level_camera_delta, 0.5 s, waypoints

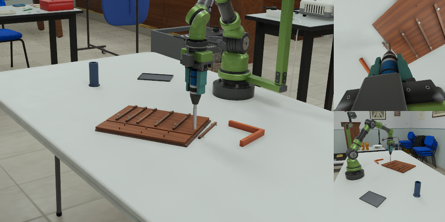R 96 439 1459, 0 100 -1, -65 1 76, 37. Camera 598, 1 33 94, 100 -2 0

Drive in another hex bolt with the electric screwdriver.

R499502500500500500463
